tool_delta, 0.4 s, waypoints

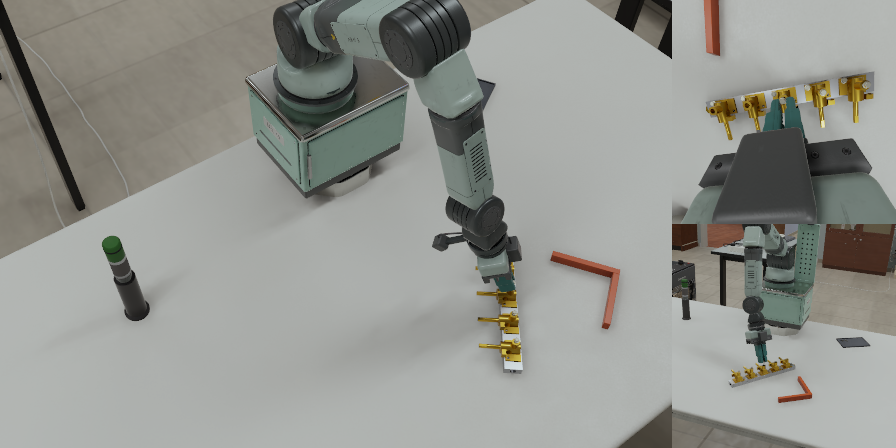R 312 1203 799, 39 92 -3, -7 0 -100, 8. Camera 1276, 0 79 61, 100 0 0

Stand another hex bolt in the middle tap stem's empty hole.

R498500504500500500492
